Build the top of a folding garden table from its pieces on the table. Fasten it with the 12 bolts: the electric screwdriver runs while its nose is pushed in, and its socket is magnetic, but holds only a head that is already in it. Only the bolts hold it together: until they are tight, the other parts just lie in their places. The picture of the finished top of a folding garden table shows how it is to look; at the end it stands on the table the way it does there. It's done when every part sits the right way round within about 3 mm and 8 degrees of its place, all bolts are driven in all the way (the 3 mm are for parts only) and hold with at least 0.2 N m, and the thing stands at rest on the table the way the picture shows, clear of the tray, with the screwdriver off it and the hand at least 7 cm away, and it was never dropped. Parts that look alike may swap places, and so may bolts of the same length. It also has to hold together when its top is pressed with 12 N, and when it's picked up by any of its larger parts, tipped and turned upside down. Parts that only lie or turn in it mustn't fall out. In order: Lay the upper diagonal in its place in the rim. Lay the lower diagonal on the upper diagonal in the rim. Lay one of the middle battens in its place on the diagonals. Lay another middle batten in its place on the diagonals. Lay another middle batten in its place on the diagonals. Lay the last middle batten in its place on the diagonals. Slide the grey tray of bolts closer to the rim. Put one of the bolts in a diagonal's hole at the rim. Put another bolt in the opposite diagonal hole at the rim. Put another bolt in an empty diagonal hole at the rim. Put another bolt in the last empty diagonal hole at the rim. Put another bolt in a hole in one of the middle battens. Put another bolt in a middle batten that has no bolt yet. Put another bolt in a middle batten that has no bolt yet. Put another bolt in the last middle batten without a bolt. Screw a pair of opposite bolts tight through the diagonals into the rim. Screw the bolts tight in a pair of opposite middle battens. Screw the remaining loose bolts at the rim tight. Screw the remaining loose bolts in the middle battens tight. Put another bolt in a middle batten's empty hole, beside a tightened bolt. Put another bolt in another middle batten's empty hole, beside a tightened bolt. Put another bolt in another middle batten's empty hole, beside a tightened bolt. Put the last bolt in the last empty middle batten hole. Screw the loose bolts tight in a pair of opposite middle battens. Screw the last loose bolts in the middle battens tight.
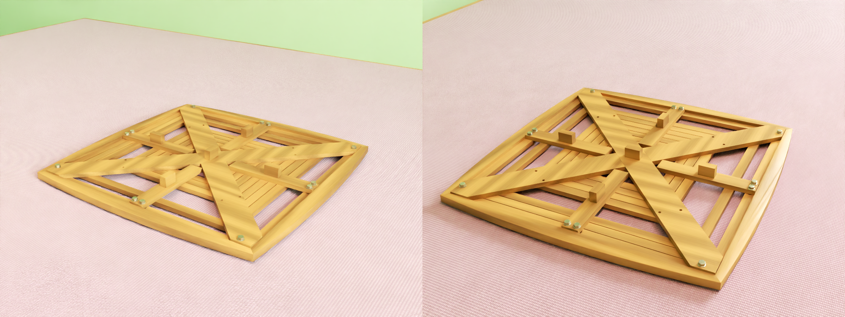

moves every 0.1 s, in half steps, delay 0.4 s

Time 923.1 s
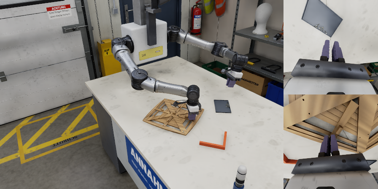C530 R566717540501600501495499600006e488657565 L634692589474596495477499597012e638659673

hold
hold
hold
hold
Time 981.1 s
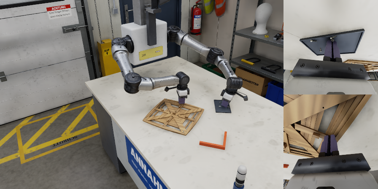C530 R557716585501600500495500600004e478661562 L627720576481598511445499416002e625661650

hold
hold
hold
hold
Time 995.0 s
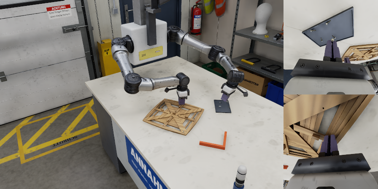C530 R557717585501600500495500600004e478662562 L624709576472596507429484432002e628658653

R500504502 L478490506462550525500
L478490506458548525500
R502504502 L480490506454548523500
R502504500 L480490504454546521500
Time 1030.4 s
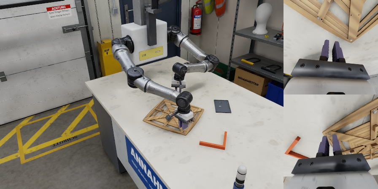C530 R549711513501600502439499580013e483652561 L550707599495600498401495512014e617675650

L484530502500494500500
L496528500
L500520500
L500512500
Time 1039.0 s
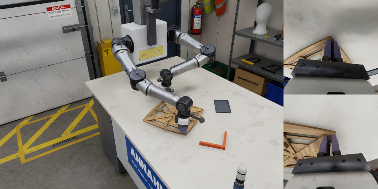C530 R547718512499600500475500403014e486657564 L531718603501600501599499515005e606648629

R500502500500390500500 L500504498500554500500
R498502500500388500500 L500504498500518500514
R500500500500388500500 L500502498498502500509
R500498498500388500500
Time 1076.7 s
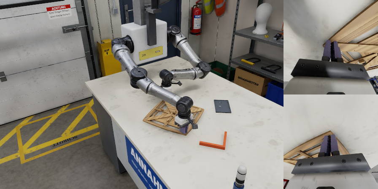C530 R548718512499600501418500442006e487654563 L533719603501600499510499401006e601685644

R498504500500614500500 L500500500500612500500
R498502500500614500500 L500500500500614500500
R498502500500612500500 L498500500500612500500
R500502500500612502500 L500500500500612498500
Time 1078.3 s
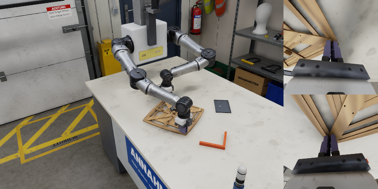C530 R549718511502600500585499552006e486655563 L531719602499600501496499600006e607655631

R498502500500612500500 L498500500500612500500
R498502500500612500500 L498500500500612500500
R500502500500614500500 L500500500500614500500e494470490
R500502500500614500500 L498500500500614502500
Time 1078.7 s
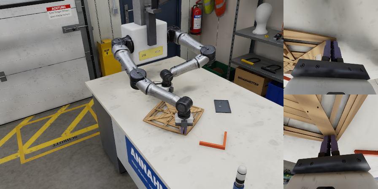C530 R548718511501600499598499480006e487656563 L531719603500600502566499575006e606649629

R498502500500612500500 L498500500500612500500
R498502500500612500500 L498500500500612500500
R498502500500594500500 L500500500500594500500e494478494
R498502500500552502500 L500500500500552502500
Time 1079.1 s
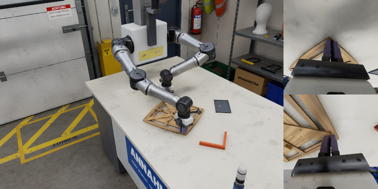C530 R548718511500600499548499412006e486656563 L532719603501600501600499499006e604644627

R498502500500514502508 L500500500500514500508
R500500500500500500500 L500498500500500500500
hold
hold
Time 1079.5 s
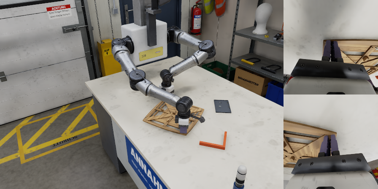C530 R547718512499600500477500403006e486657563 L532719604502600500573499432006e603639626

R500500500500482500500 L500500500500482500500
R500500500500438500500 L500500500500438500500
R500498500500402500500 L500500500500402500500
R500498500500388500500 L500500500500388500500
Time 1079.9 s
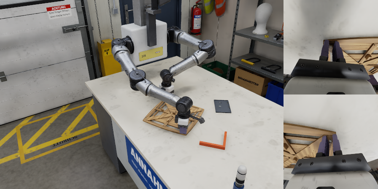C530 R547718512499600500474500403014e486657563 L532719604502600500572499430014e603639625

R500500500500386500500 L500500500500388500500
R502500500500388500500 L500500500500388500500e504520506
R502500500500388500500 L500500500500386500500
R500500500500388500500 L500502500500388500500
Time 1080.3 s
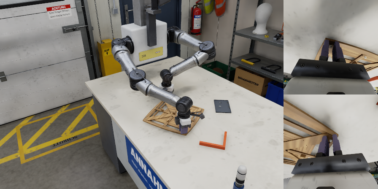C530 R547718511499600499526500404014e486657563 L531719603501600501597499476014e604641626

R500500500500388500500 L500502500500388500500
R500500500500388500500 L500500500500388500500
R500500502500386500500 L500500500500388500500
R500500502500386500500 L500500500500388500500e500522508
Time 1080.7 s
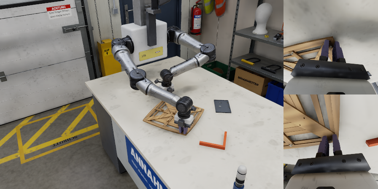C530 R548718511500600499594500467014e486656563 L531719603500600501575499566014e606648629

R500500500500388500500 L500500500500388500500
R500502498500388500500 L500500498500386500500
R500502500500388500500 L500502500502388500500
R500500502500388500500 L500500500500388500500
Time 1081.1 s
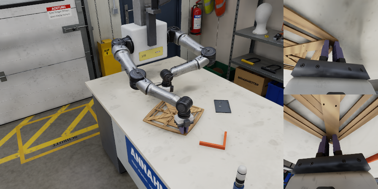C530 R549718512501600499591499541014e486656563 L531719602499600501510499599014e607653630

R500500500500388500500 L500500500500388500500e500530510
R500500500500388500500 L500500500500388500500
R500498500500386500500 L500500500500386500500
R500498500500388500500 L498500500500388500500
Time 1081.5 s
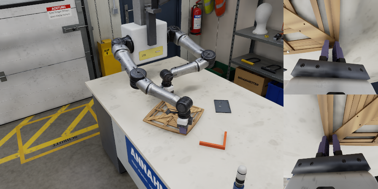C530 R549718512501600500519500598014e486655563 L532719601499600500424499565014e607661633

R500500500500388500500 L498502500500388500500e492534514
R500500500500388500500 L500500502500388500500
R500500498500386500500 L502500500500388500500
R500500500500388500500 L500502500500388500500
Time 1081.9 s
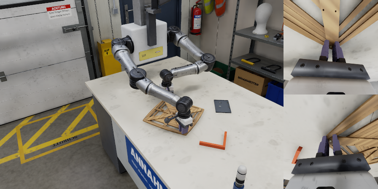C530 R549718513501600501446500584014e486655563 L533719602499600499400499495014e607667635

R500500500500388500500 L498500502500388500500e488536516
R500500500500388500500 L498500502500388500500
R500500500500404500500 L500500500500404500500
R500500500500448502500 L500502500500448500500
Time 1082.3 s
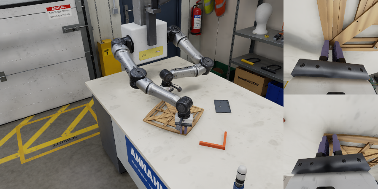C530 R548718513500600501401500515014e486654563 L533719603500600499438499421014e605675639

L500500500
hold
hold
hold
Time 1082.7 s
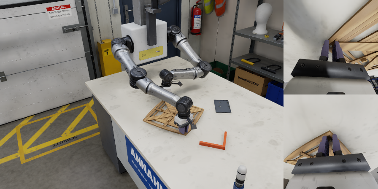C530 R547718513500600501417500444014e486654563 L533719603501600500509499400014e602683643

hold
hold
hold
hold
hold
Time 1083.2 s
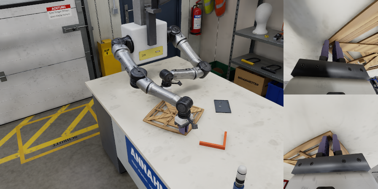C530 R547718512499600501418499443014e487654563 L533719603501600499510499401014e602684643

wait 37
R500500500500498498500 L500502498
R500500500500498498492 L500502498500500500492
L500500500
hold
hold
hold
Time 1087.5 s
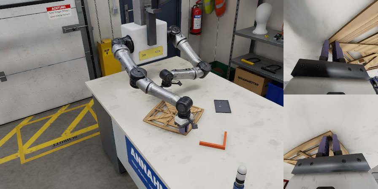C530 R547718512500600501419500442014e487654563 L533719603501600499510499401014e602684643

hold
hold
R500500500500500500497 L500500500500500500497
R500502500500518500500 L500500500500518500500
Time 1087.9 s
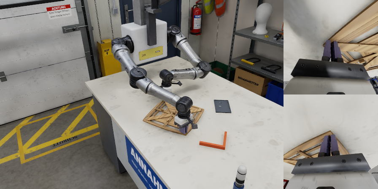C530 R547718512500600501419500442006e486654563 L533719603501600499510499400006e602684643

R500502500500562500500 L500502500500562500500e512472486
R500502500500598500500 L500502500500598500500
R500502500500612500500 L500502500500612500500
R500502498500612500500 L500502498500614500500
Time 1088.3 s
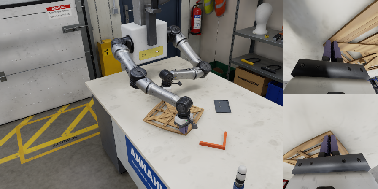C530 R547718512500600501418500443006e486654563 L533719603501600499508499400006e602684643

R500502498500612500500 L500502498500614500500e510458482
R500502498500614500500 L500502498500612500500
R500502498500614498500 L500502498500612500500
R498502500498614500500 L500502498498614500500e506462484
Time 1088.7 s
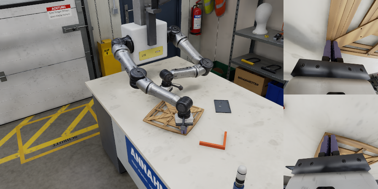C530 R548718513500600501401500512006e487654563 L533719603500600499440499420006e604677640

R498502500500612500500 L500502498498612500500
R500502500500612500500 L500502498500612500500
R498502500500612500500 L500502498500612500500
R498502500500612500500 L500502498500612500500e500462486
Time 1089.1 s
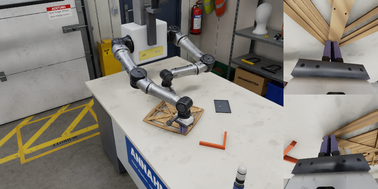C530 R549718513501600501445500583006e487654563 L533719602499600499400499493006e606669636

R498502500500612500500 L500502498498612500500
R498502500500614500500 L500502500498614500500
R498502500500614500500 L498502500500612500500
R498502500500612502500 L498502500500612500500
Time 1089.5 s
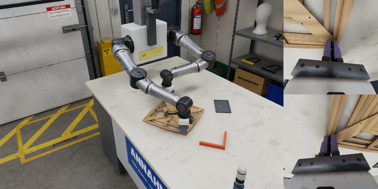C530 R549718512501600500536500593006e487655563 L532719601498600501438498578006e607659633

R498502500500612502500 L498502500498614500500e494468488
R498502502500614500500e500510502 L500502500498614500500
R498502502500612500500 L498502500500612500500
R500502502500612500500 L498502500500612500500
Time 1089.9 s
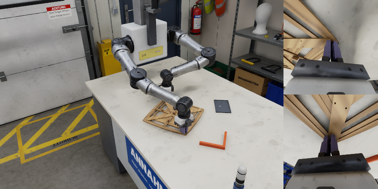C530 R549718511501600499590499543006e487655563 L532719602499600502507498600006e607654631

R500502500500614500500 L498502500500612500500
R500502500500612500500 L498502500500612500500
R500502500500612500500 L500502500500614500500
R500502502500614500500 L500502500500614500500e492474490
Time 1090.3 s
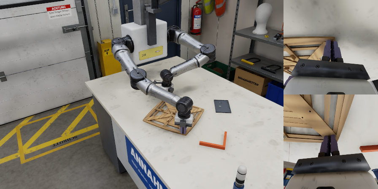C530 R548718511500600499592500460006e487656564 L531719603500600502581499559006e605647628

R500502502500614500500e496506500 L500502500500612500500
R500502500500594498500 L500502500500594500500
R500502500500550498500 L500502500500552500500
R500502500500514500508 L500502500500514502508
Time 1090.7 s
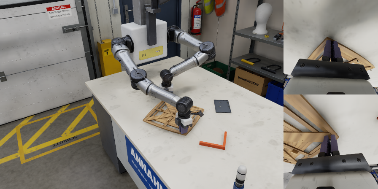C530 R548718511499600500529500404006e487657564 L532719603502600501597499477006e604642627

R500500500 L500500500
hold
hold
R500500500500482500500 L500498500500482500500
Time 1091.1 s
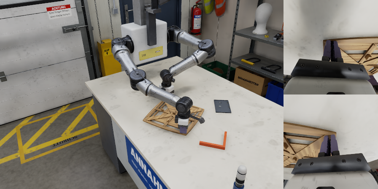C530 R547718512499600500475500403006e487657564 L532719603502600501571499430006e602638625

R500500500500438500500 L498498500500438500500
R502498500500402500500 L498500500500402498500
R500500500500390500500 L500502500500390498500
R500500500500388500500 L500500500498388500500
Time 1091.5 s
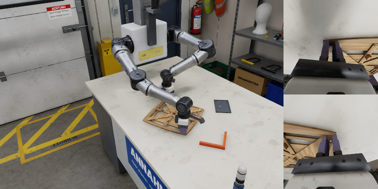C530 R547718512499600500477500403014e487657564 L532719603501600501573499431014e603638625

R500500500500386500500 L502500500500386500500
R500500500500386500500 L500500500500388500500e506520508
R500500500500388500500 L500502500500388500500
R500500500500388500500 L498502500500386500500
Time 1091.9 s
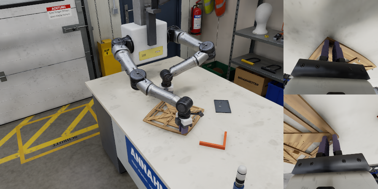C530 R548718511499600500547500412014e487657564 L531719603501600501600499496014e604642626

R500500500500388500500 L500502500500386500500
R500498500500388500500 L500500500500388500500e504522508
R500500500500388500500 L500500500500390500500
R500500498500386500500 L500500500500388500500
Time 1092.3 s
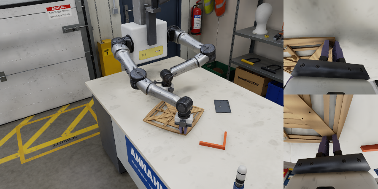C530 R548718511500600499597500478014e487656564 L531719602500600502568499573014e605647628

R500500500500388500500 L500500500500388500500
R500500502500388500500 L500500500500388500500
R500500500500386500500 L500500500500386500500e500528510
R500500498500386500500 L500500500500386500500
